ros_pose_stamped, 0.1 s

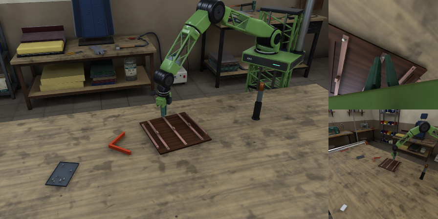R 1027 -173 24, 1 0 -100, -96 -27 -1, 13. Base. Camera 2066 751 874, -65 -57 -50, -66 75 -1
pose: {position: {x: 1.0271, y: -0.1726, z: 0.0244}, orientation: {x: -0.798, y: 0.603, z: -0.002, w: 0.003}}
gripper: {position: 0.0126}
base: {forward: 0.0000, left: 0.0000, turn_left: 0.000}

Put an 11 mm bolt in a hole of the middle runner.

pose: {position: {x: 1.0269, y: -0.1726, z: 0.0244}, orientation: {x: -0.893, y: 0.451, z: -0.002, w: 0.003}}
base: {forward: 0.0001, left: -0.0002, turn_left: 0.000}
